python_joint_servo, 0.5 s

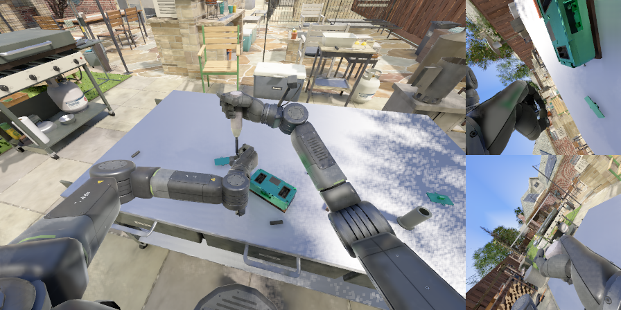R joints 60 -1 -37 66 111 -52 27, 522 174 355, -57 81 9, 82 57 3, 0, tips 37 64 103, 20 35 72, 5 33 72, -9 28 69, -21 27 68. L joints 65 31 -88 115 -11 -87 8, 537 117 151, 71 63 -31, -65 76 5, 0, tips 18 -39 107, 19 -52 108, 7 -43 72, -10 -40 64, -21 -40 58. Torso joints 266. Base. Head 14 42. Camera 106 21 597, 68 17 -71, 23 -97 -1
right.servo_j([1.051, -0.016, -0.639, 1.151, 1.929, -0.913, 0.469])
right.gripper.move(0.000)
right.move_thumb(0.037, 0.064, 0.103)
right.move_index(0.020, 0.035, 0.072)
right.move_middle(0.005, 0.033, 0.072)
right.move_ring(-0.009, 0.028, 0.069)
right.move_little(-0.021, 0.027, 0.068)
left.servo_j([1.136, 0.538, -1.530, 2.015, -0.195, -1.519, 0.148])
left.gripper.move(0.000)
left.move_thumb(0.018, -0.039, 0.107)
left.move_index(0.019, -0.052, 0.108)
left.move_middle(0.007, -0.043, 0.072)
left.move_ring(-0.010, -0.040, 0.064)
left.move_little(-0.021, -0.040, 0.058)
torso.move(0.266)
base.move(0.000, 0.000, 0.000)
head.move(0.236, 0.729)

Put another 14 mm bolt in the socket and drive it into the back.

right.servo_j([1.056, -0.014, -0.643, 1.153, 1.925, -0.913, 0.474])
right.move_thumb(0.034, 0.074, 0.097)
right.move_index(0.021, 0.044, 0.052)
right.move_middle(0.005, 0.043, 0.057)
right.move_ring(-0.011, 0.040, 0.051)
right.move_little(-0.022, 0.040, 0.045)
left.servo_j([1.143, 0.527, -1.521, 2.004, -0.181, -1.535, 0.137])
left.move_thumb(0.018, -0.043, 0.105)
left.move_index(0.020, -0.048, 0.106)
left.move_middle(0.007, -0.043, 0.067)
left.move_ring(-0.010, -0.041, 0.059)
left.move_little(-0.021, -0.041, 0.053)
